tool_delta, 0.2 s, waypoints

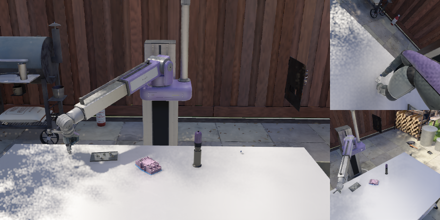R -531 847 1641, 1 100 -5, -8 5 100, 4, tips 15 31 122, 16 65 123, 7 36 86, -8 32 78, -18 32 70. Base. Camera 877, 0 35 94, 100 0 0

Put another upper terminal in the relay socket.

R501502504500500500501t500501500i500500500m500500500r500500499l500500500
